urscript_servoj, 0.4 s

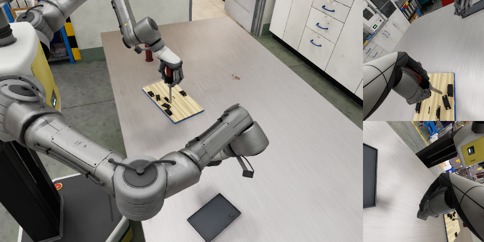R joints 61 66 -60 86 127 -94 -136, 584 -326 71, 15 37 -92, -94 35 -1, 0, tips 19 45 122, 20 57 123, 7 48 70, -11 45 62. L joints 101 60 -108 130 52 -41 71, 570 72 153, -2 4 -100, -77 64 4, 20, tips 15 -30 134, 26 -65 134, 7 -66 135, -11 -47 60. Torso joints 626. Base. Camera 327 -848 794, 22 71 -67, 95 -30 0
servoj([1.0730, 1.1552, -1.0551, 1.5067, 2.2238, -1.6390, -2.3709]) # right
rq_move(255) # right
set_thumb([0.019, 0.045, 0.122]) # right
set_index([0.020, 0.057, 0.123]) # right
set_middle([0.007, 0.048, 0.070]) # right
set_ring([-0.011, 0.045, 0.062]) # right
servoj([1.7620, 1.0470, -1.8868, 2.2648, 0.9021, -0.7208, 1.2375]) # left
rq_move(207) # left
set_thumb([0.015, -0.030, 0.134]) # left
set_index([0.026, -0.065, 0.134]) # left
set_middle([0.007, -0.066, 0.135]) # left
set_ring([-0.011, -0.047, 0.060]) # left
set_torso([0.626])
set_base([0.000, 0.000, 0.0000])

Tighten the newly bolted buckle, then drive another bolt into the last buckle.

servoj([0.9180, 1.1563, -0.9676, 1.6553, 2.2852, -1.1678, -2.3109]) # right
set_thumb([0.017, 0.050, 0.120]) # right
set_index([0.020, 0.053, 0.122]) # right
servoj([1.8576, 0.9133, -1.8546, 2.0621, 1.2901, -0.6477, 1.1776]) # left
rq_move(245) # left
set_thumb([0.007, -0.061, 0.122]) # left
set_index([0.023, -0.052, 0.130]) # left
set_middle([0.007, -0.054, 0.130]) # left
set_base([0.000, 0.000, 0.0001])
